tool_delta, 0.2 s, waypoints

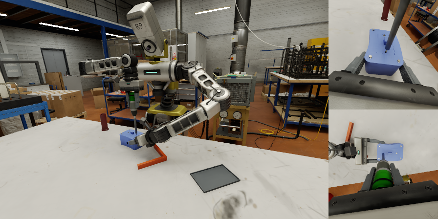R -161 183 733, -1 100 -1, -91 0 41, 35. L -153 365 722, -63 42 65, 71 0 70, 81. Base. Camera 406, -1 28 96, 100 5 0

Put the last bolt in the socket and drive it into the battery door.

R500500499500500500490 L497500501500500500490
